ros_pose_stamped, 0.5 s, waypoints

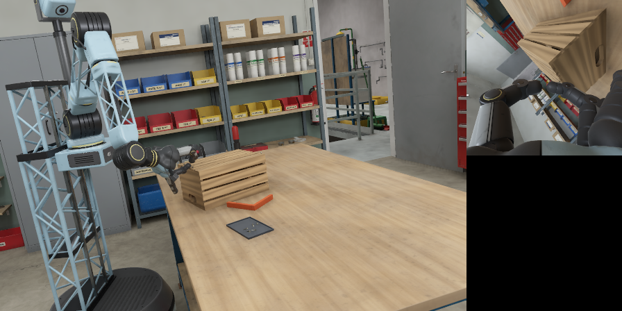R 562 -227 955, 54 77 -34, -70 19 -69, 8, tips 0 -16 158, 30 124 157, 0 15 161, -30 124 157. Base. Camera 860 -1593 1250, -10 97 -20, 99 7 -13
pose: {position: {x: 0.5625, y: -0.2274, z: 0.9550}, orientation: {x: -0.636, y: 0.515, z: 0.040, w: 0.574}}
gripper: {position: 0.0075}
thumb: {thumb_x: 0.0000, thumb_y: -0.0162, thumb_z: 0.1582}
index: {index_x: 0.0303, index_y: 0.1244, index_z: 0.1570}
middle: {middle_x: 0.0000, middle_y: 0.0146, middle_z: 0.1607}
ring: {ring_x: -0.0303, ring_y: 0.1243, ring_z: 0.1571}
base: {forward: 0.0000, left: 0.0000, turn_left: 0.000}

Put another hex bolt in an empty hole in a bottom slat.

pose: {position: {x: 0.5908, y: -0.2694, z: 0.9447}, orientation: {x: -0.796, y: 0.339, z: -0.103, w: 0.492}}
gripper: {position: 0.0076}
thumb: {thumb_x: 0.0000, thumb_y: -0.0165, thumb_z: 0.1583}
index: {index_x: 0.0303, index_y: 0.1242, index_z: 0.1572}
middle: {middle_x: 0.0000, middle_y: 0.0147, middle_z: 0.1606}
ring: {ring_x: -0.0303, ring_y: 0.1241, ring_z: 0.1573}
